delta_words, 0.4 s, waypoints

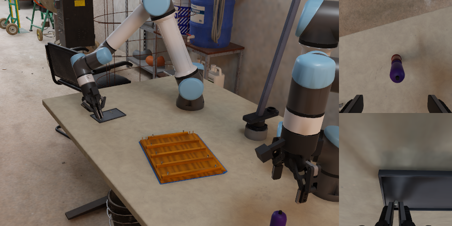R -308 757 1573, 39 80 -46, 76 0 65, 9. L 288 491 679, 0 100 0, -32 0 95, 85. Camera 1547, 2 43 90, 100 -4 0

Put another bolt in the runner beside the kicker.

R down 2 tipaway 0 open 1 L right 0 tipaway 0
